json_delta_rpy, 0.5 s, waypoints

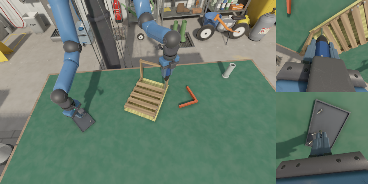R 463 -446 50, 2 5 -100, 67 -74 -2, 2. L 604 107 216, 0 1 -100, -13 -99 -1, 34. Base. Camera 994 -290 802, -52 26 -81, 53 85 -6

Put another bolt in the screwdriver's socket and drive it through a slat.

{"right": {"position": {"x": 46.6, "y": 112.4, "z": 10.0}, "rotation": {"roll": 12.1, "pitch": -7.6, "yaw": 5.9}, "grip": 0.05}, "left": {"position": {"x": 0.0, "y": 0.0, "z": -8.0}, "rotation": {"roll": -0.1, "pitch": 0.3, "yaw": 0.0}, "grip": 0.26}, "base": {"forward": -0.3, "left": -0.2, "turn_left": 0.0}}
